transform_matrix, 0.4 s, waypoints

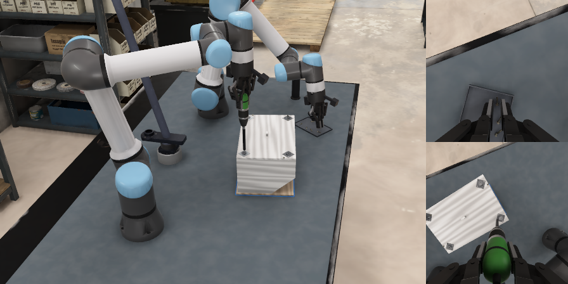R 350 -121 363, 0 0 -100, -34 -94 0, 35. L 569 323 52, 17 -12 -98, -39 -92 4, 12. Camera 736 -1582 1143, -28 80 -53, 95 29 -6
right matrix: 0.939 -0.344 0.002 0.350 -0.344 -0.939 -0.003 -0.121 0.002 0.002 -1.000 0.363; gripper: 0.035
left matrix: 0.905 -0.390 0.173 0.569 -0.374 -0.920 -0.116 0.323 0.204 0.040 -0.978 0.052; gripper: 0.012

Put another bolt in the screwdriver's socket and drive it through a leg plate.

right matrix: 0.938 -0.346 0.001 0.350 -0.346 -0.938 0.001 -0.121 0.000 -0.001 -1.000 0.357; gripper: 0.025
left matrix: 0.904 -0.390 0.174 0.569 -0.374 -0.920 -0.116 0.323 0.205 0.040 -0.978 0.052
